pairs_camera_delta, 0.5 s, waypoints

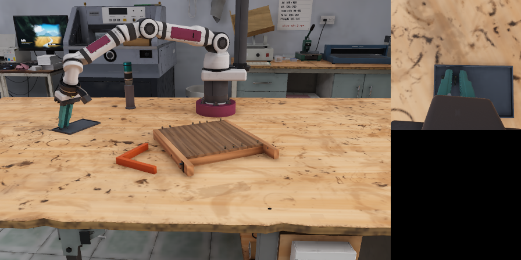R -483 -24 1191, -33 80 50, 54 -28 79, 12. Camera 384, -1 -94 -33

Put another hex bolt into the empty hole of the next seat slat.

position x=+0 y=+4 z=+1 rotation rx=+0.1 ry=+0.1 rz=+0.2 grip=-6
